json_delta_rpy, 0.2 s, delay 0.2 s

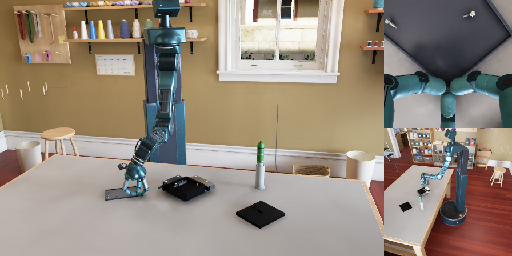R 468 -252 767, 0 0 -100, -21 98 0, 9, tips 0 -12 136, 11 6 136, -11 6 137. Base. Camera 1950 -386 1548, -92 25 -30, 27 96 -3

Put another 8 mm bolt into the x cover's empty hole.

{"arm": {"grip": 0.02, "thumb": {"thumb_x": 0.0, "thumb_y": 4.2, "thumb_z": 0.1}, "index": {"index_x": -3.0, "index_y": -1.8, "index_z": 0.1}, "middle": {"middle_x": 3.1, "middle_y": -1.6, "middle_z": 0.1}}}
